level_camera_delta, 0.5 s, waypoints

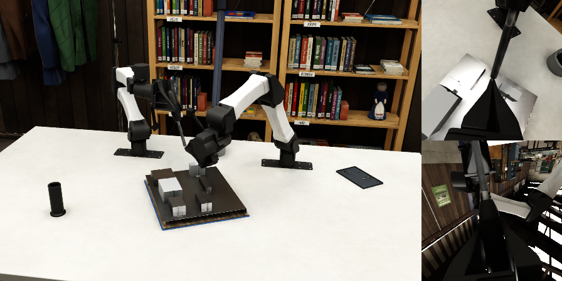R -110 525 1476, 78 -6 -62, 62 17 76, 32. L -69 642 1414, -53 67 52, 74 7 66, 1. Camera 791, 1 40 92, 100 -2 0

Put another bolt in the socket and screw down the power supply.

R499499501507521489490 L501499502497488506499
